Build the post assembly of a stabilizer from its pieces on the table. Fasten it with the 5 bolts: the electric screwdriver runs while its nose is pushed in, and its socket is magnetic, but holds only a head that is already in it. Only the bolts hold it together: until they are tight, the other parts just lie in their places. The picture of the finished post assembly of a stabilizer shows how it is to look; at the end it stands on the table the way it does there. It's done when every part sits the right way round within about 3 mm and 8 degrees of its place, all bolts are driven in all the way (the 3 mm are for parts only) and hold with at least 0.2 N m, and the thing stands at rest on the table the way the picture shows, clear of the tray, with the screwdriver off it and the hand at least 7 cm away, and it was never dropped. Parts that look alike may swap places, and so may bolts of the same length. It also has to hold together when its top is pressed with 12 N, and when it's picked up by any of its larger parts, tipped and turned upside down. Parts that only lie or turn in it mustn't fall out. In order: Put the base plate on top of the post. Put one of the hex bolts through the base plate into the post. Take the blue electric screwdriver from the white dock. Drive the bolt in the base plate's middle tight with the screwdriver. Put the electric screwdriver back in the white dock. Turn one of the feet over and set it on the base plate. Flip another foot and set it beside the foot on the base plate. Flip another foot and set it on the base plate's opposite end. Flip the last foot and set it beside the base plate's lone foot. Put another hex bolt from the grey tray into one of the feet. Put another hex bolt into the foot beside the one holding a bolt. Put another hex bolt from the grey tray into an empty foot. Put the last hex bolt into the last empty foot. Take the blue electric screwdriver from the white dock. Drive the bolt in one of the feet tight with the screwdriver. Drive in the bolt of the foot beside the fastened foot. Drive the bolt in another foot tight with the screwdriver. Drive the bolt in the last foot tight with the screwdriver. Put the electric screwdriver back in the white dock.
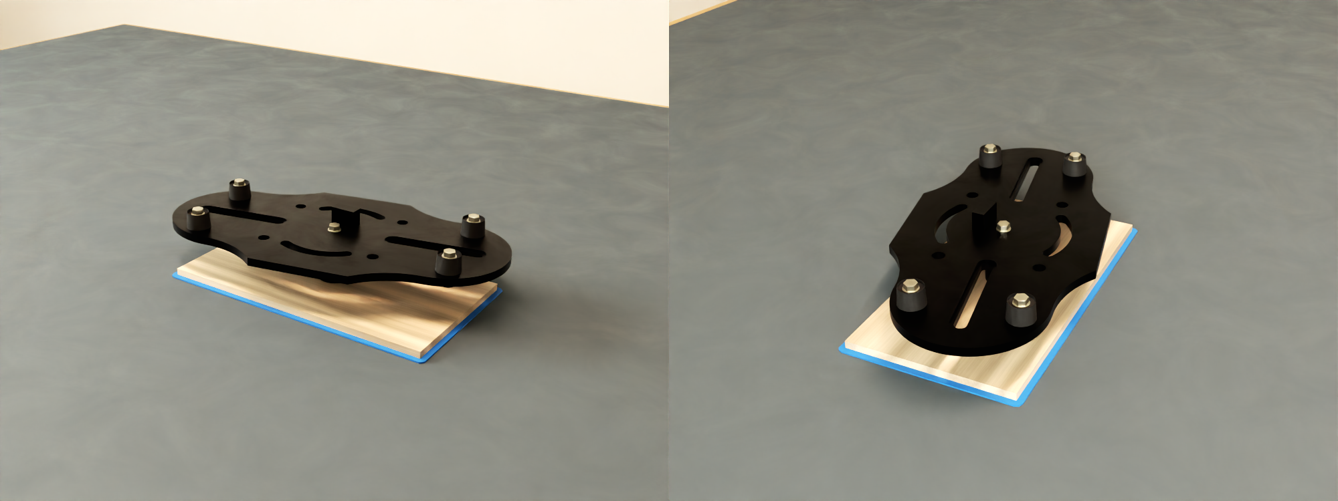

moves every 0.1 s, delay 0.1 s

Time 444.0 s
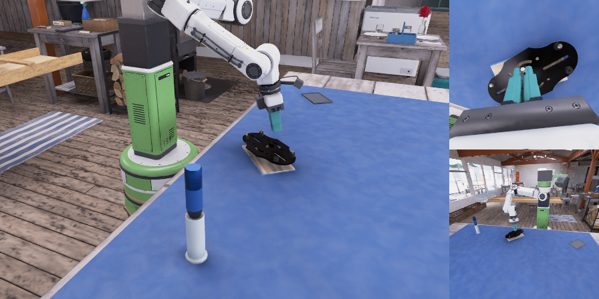C527 R542617507523597504514501401008e460520525

R484508457500489494500
R487509461501490495500
R491509468501492496500
R494508475500494497500
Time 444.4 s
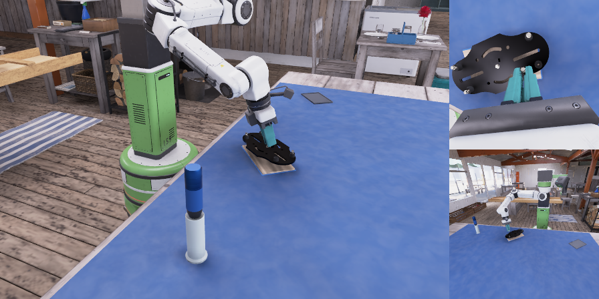C527 R536621489531595510529501404008e455533527

R497507483499496498500
R499505489500497499500
R499503495
hold
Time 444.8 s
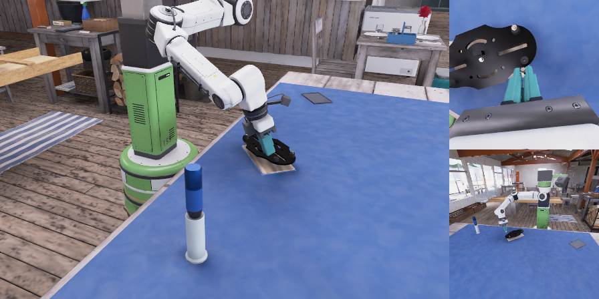C527 R535623483533594512534500406008e456540526

hold
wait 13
R502500501
R504500502
R507501503500499500500
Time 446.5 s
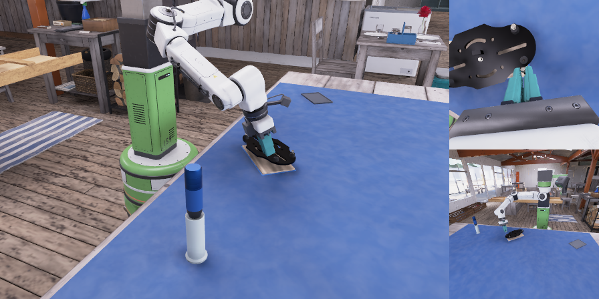C527 R535623483532594512534500406008e457540526

R511502504
R512503504
R510503503
R506503502
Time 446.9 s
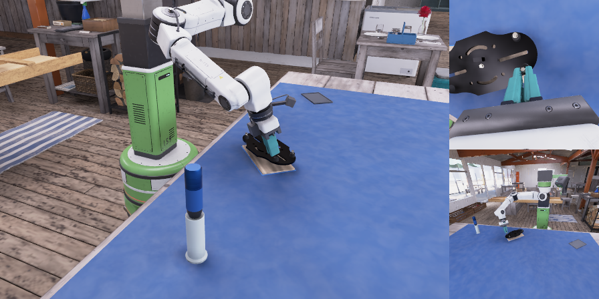C527 R539624484532594513535500406008e459540525

R503503501
R501502500
R500502500
hold
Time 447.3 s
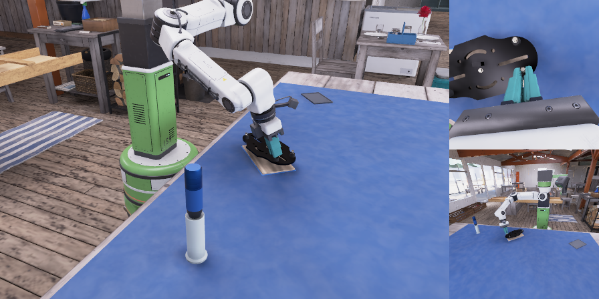C527 R540626485532594513535500406008e460541524

R500501500
R500501500
R501502501
hold
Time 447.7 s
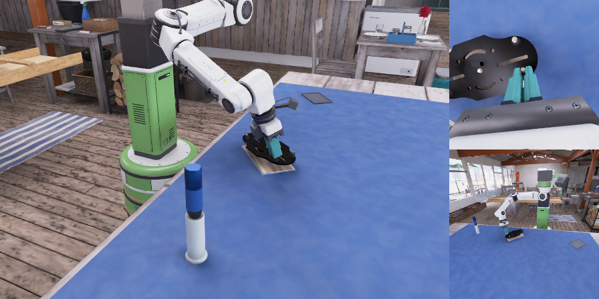C527 R541626485532594513535500406008e460542524

R501501501
R501501500501500498500
R501501500502500495500
R500501500503500492500
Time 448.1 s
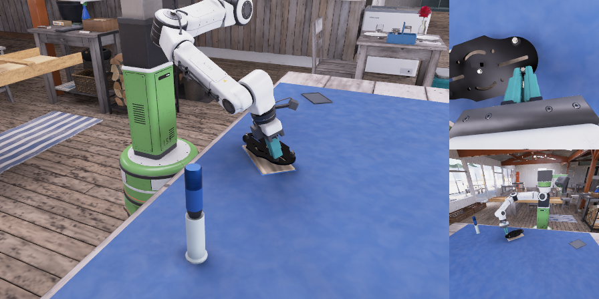C527 R541627485533593513535500406008e460542524

R500500500504500488500
R499500500505500486500
R499500500506500485500
R499500500506500484500
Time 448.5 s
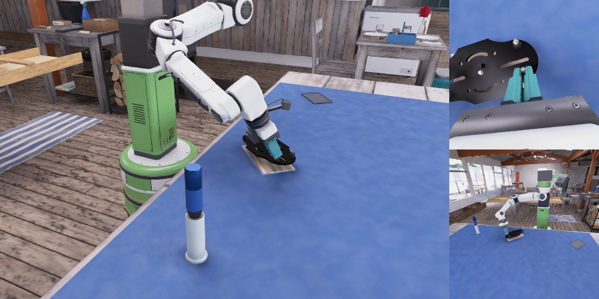C527 R541627485547586518535500406008e456551528

R498501499506501484500
R498502499506500484500
R498502499505500485500
R498502500504500488500
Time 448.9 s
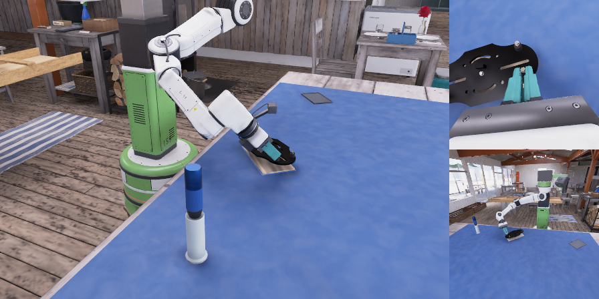C527 R540627484565572525535501406008e454564534

R498502500502500493500
R499502499501500497500
hold
hold
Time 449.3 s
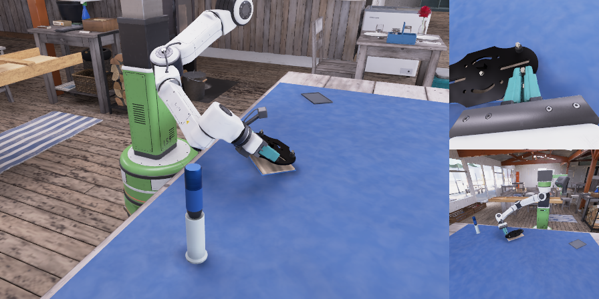C527 R540627484574562528536500407008e455571537

hold
hold
Re502510504
hold
hold
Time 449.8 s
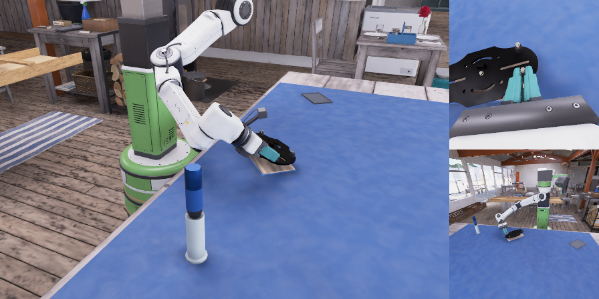C527 R540628484574562528535500407008e455574538

hold
hold
hold
R500501500500500501514
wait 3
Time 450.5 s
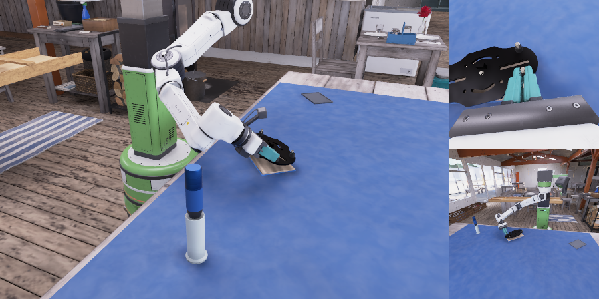C527 R540628484574562528536500407009e455574538

hold
R500500500
hold
hold
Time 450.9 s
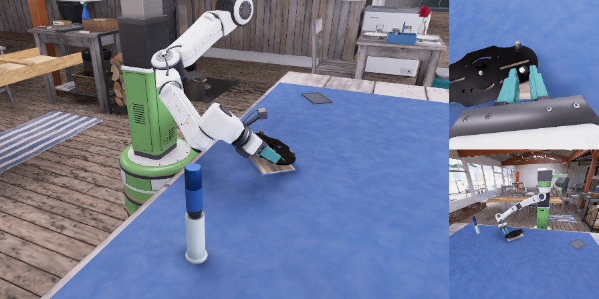C527 R540628484573562528535500407022e455573537

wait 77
R500499500500500500505
R500498501
R500497501
R502497501500500499500
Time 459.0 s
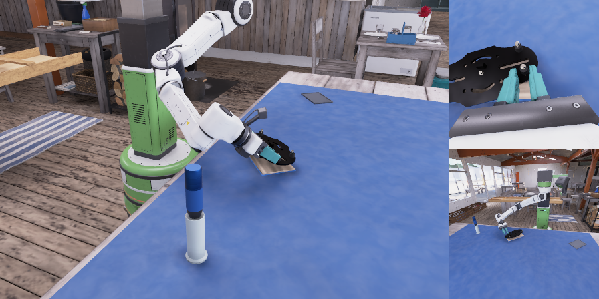C527 R540628484573562528536500407022e455573538

R504498501
R507499502501500498500
R508499503501500498500
R508500503501500498500
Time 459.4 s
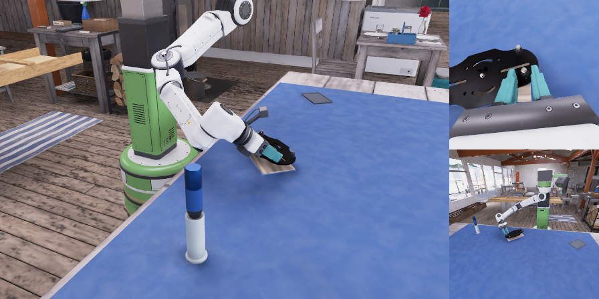C527 R541627485574561528536500407027e456574538

R507501503501500498500
R505501502
R503500501500500499500
hold
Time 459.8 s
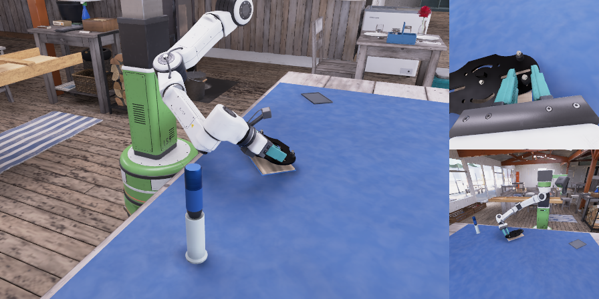C527 R544627486576558529536500407027e457576538

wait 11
R500500500500500500497
hold
hold
hold
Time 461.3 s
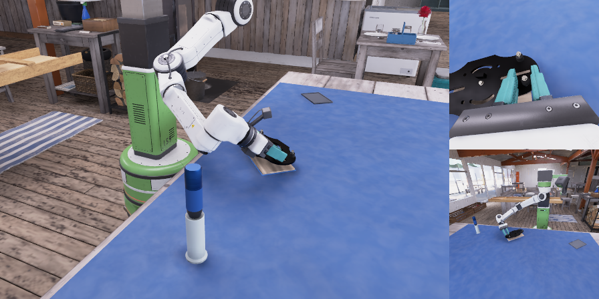C527 R544627486576558529536500407024e457576538

R500500500500500500497
hold
R500499501500500500497
hold
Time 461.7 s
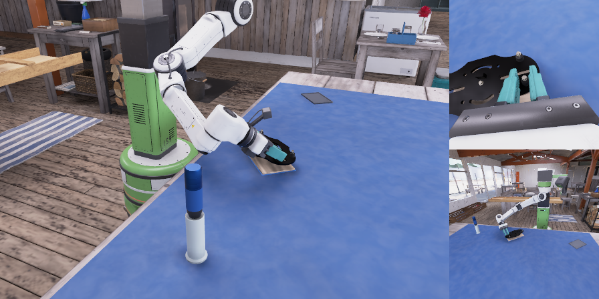C527 R544627486576558529536500407018e457576538

R500500500500500500497
hold
R500500500500500500497
hold
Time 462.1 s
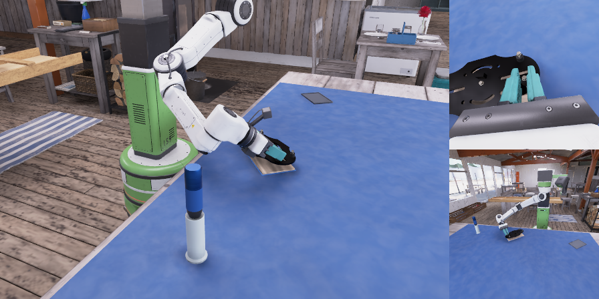C527 R544627486576558529536500407015e457576538

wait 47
R499499500
R497499500
R496500499
R497500498
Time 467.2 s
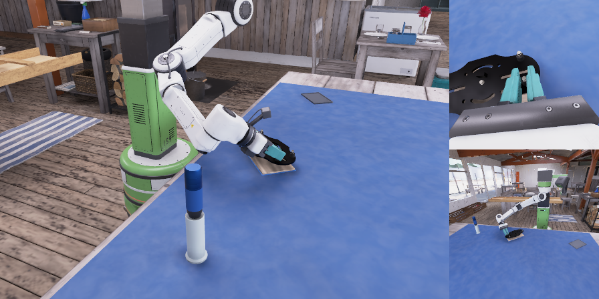C527 R543627486576558529536500407015e456576538

R497500498
hold
R498499500
hold
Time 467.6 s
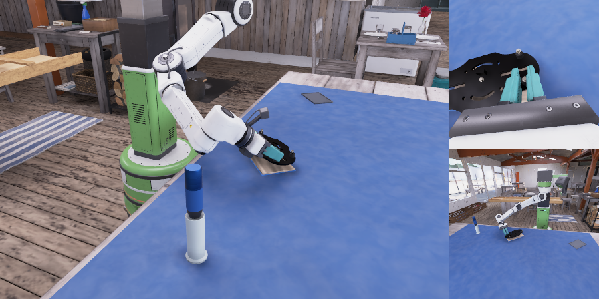C527 R543627485576558529536500407015e457576538

hold
R500500500
hold
hold
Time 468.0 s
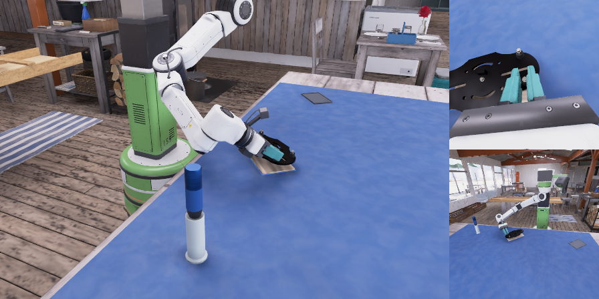C527 R542627485576558529536500407015e456576538

hold
hold
hold
hold
hold
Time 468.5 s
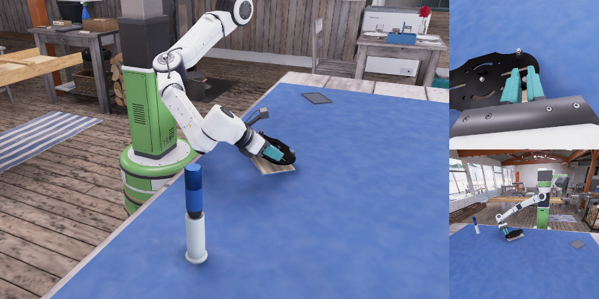C527 R542627485576558529536500407015e456576538

hold
hold
hold
hold
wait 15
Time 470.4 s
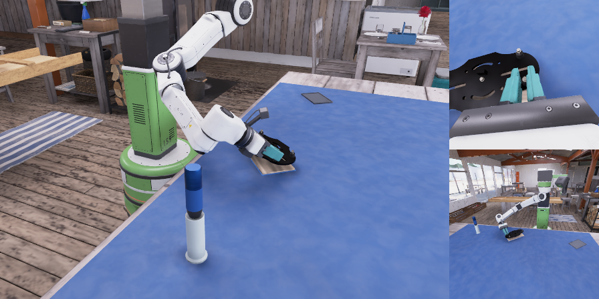C527 R542627485576558529536500407015e456576538

hold
hold
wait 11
R500500499
hold
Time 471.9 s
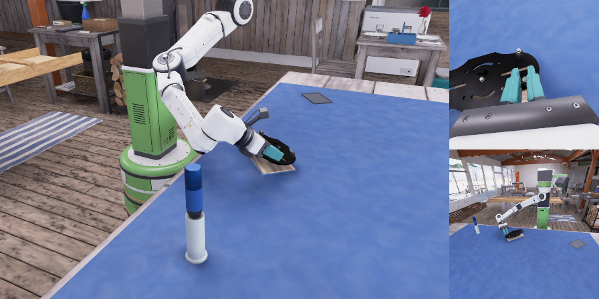C527 R542627485576558529536500407015e456576538

R500500499500500500513
R500499500
hold
hold
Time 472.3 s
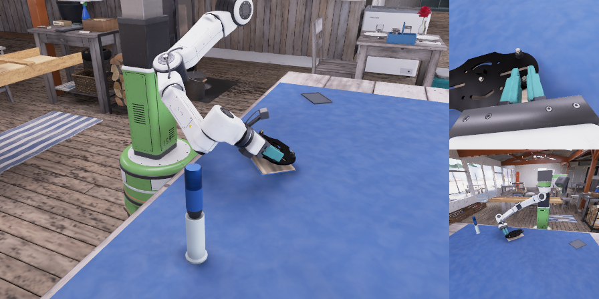C527 R542627485576558529536500407019e457576538

R500500500
hold
hold
hold
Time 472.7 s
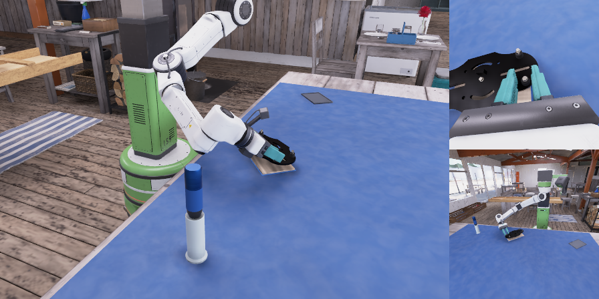C527 R542627485576558529536500407028e457576538

hold
hold
hold
hold
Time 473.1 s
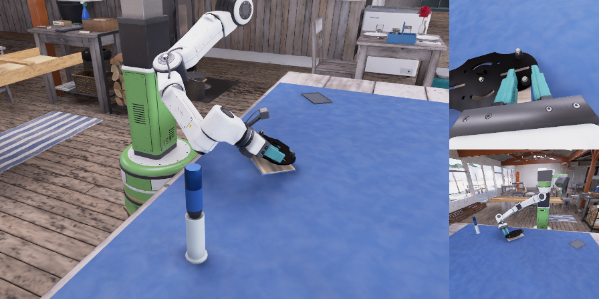C527 R543627485576558529536500407028e457576538

hold
hold
hold
hold
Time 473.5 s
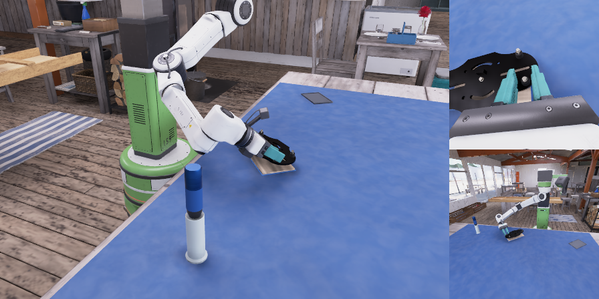C527 R543627485576558529536500407028e457576538

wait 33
R500498500
R500494501
R500488501
R499479500
R499472499
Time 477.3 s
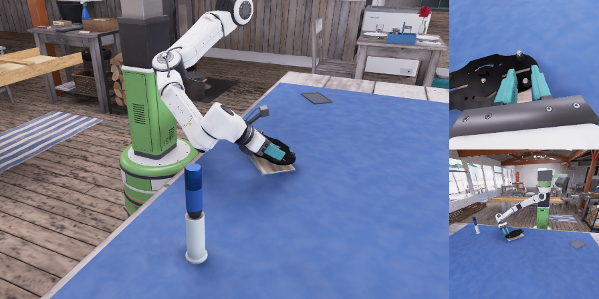C527 R543625485576558529536500407028e456575538

R500469499
R501472500
R501479500
R500486500
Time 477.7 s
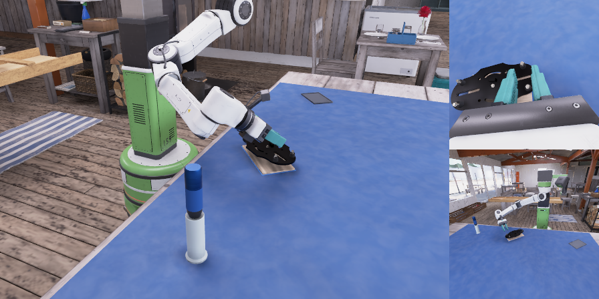C527 R543612485576558529536500407028e453568537

R500493500
hold
hold
hold
hold
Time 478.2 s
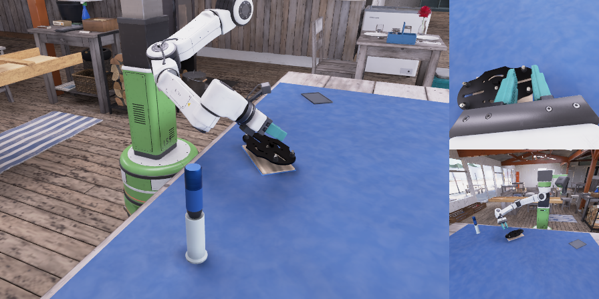C527 R543609485576558529536500407028e452567537

hold
B499497500
B497492500
B496488500
B494483500
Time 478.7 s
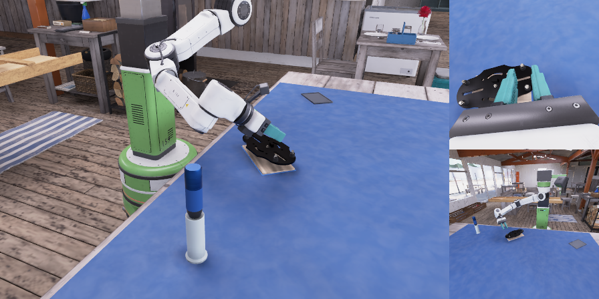C527 R541609483576558529536500407028e451567535

B492478500
B491474500
B490470500
B488466500
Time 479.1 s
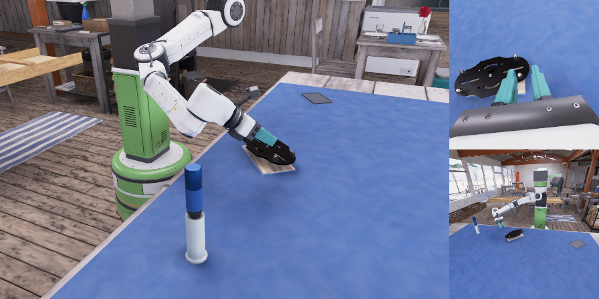C527 R533609475576558529536500407028e444567528

B487462500
B486459500
B485457500
B484456500
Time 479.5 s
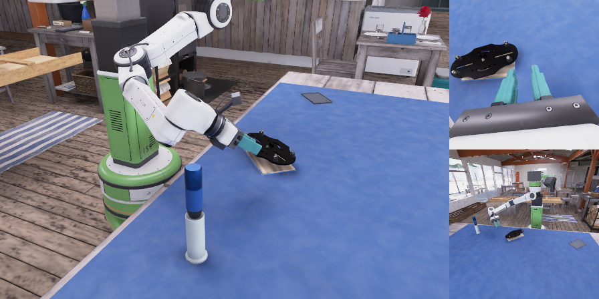C527 R521610462576558529536500407028e432567516

B484454500
B484453500
B484453500
B484454500
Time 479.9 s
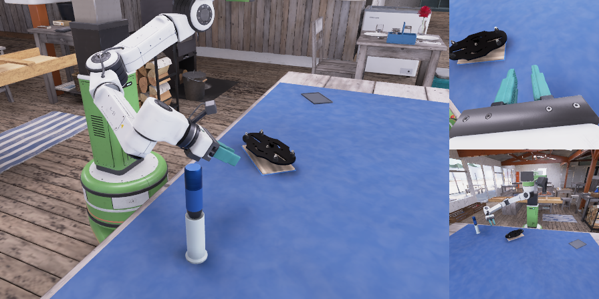C527 R506610447576558529536500407028e417567501

B484455500
B485456500
B485458500
B486461500
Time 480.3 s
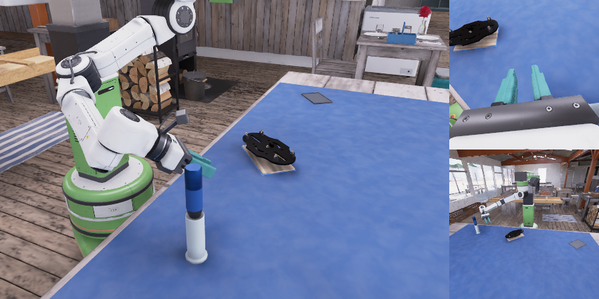C527 R491609432576558529536500407028e403567486

B487464500
B489467500
B490471500
B491476500
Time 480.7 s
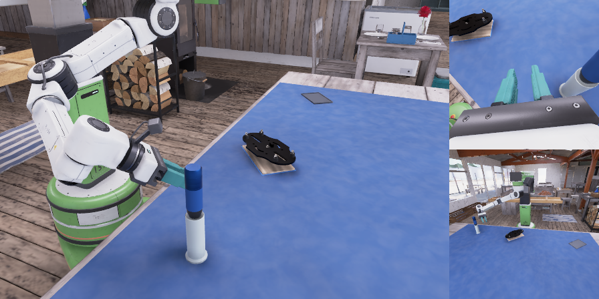C527 R480609421576558529536500407028e391567474

B493480500
B495484500
B497490500
B498495500
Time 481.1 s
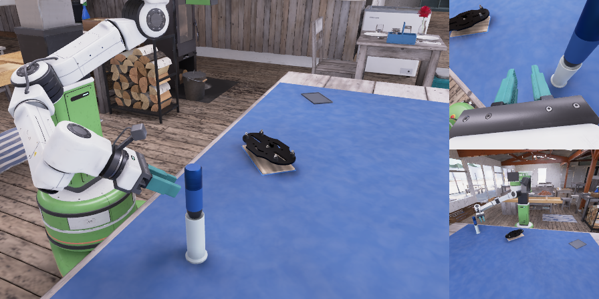C527 R474610414576558529536500407028e384567467

hold
hold
hold
hold
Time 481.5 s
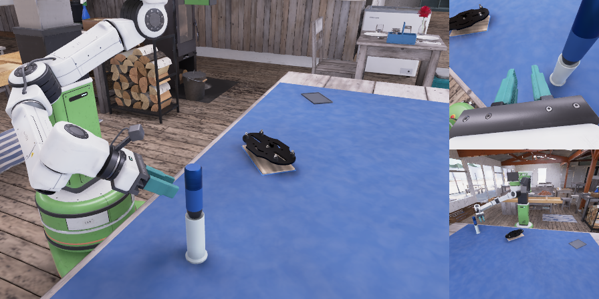C527 R473609414576558529536500407028e383567466

hold
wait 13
R500496500500500501500
R500492500499499502534
R500486499498498504500
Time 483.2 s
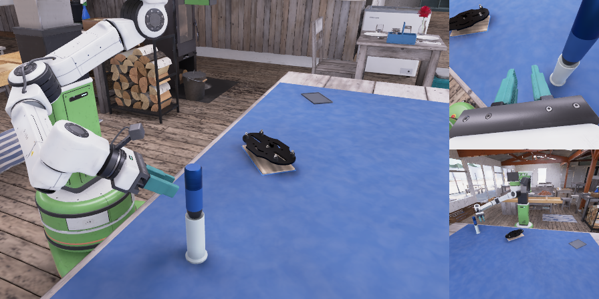C527 R473609414575559529536500407028e383567466

R500480499497497506500
R500472499496497509500
R500465499495496512500
R501459497494494514500
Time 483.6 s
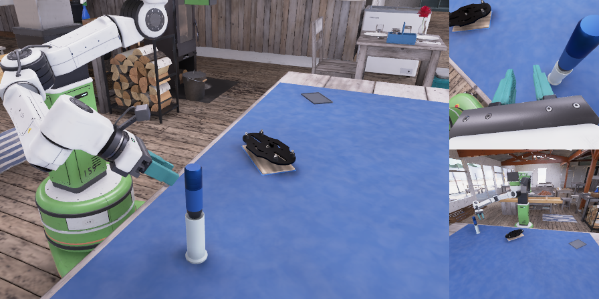C527 R473599414568568529539500408038e382558463

R503456495492493516500
R505455492491493517500
R507455490491493517500
R510461486491493517500
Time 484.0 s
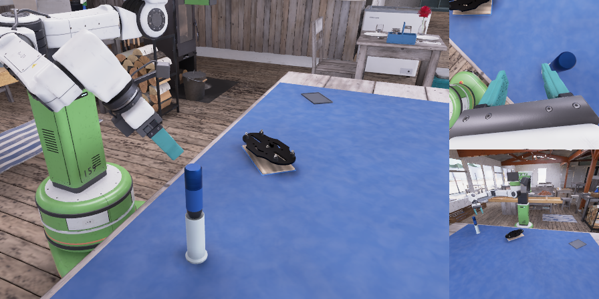C527 R474581411547585525548500412062e387536455

R514467482490493517500
R517479480489493517500
R518491479489493516500
R516504480490493515500
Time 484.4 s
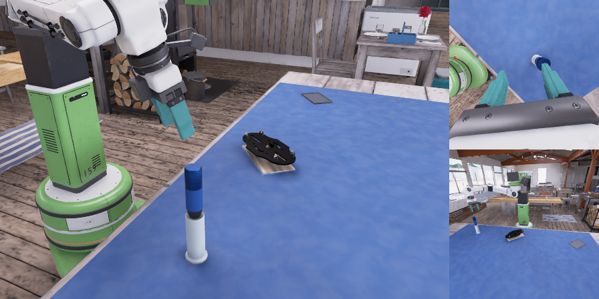C527 R480570403523596516557500418062e402517449

R514511483490494513500
R511516487491495511500
R508519490493496508500
R504517493495498506500
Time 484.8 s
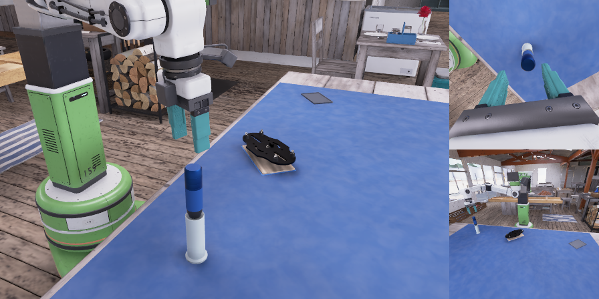C527 R486575397504600504564501423062e416512444

R501513496497499504500
R501506498
hold
hold
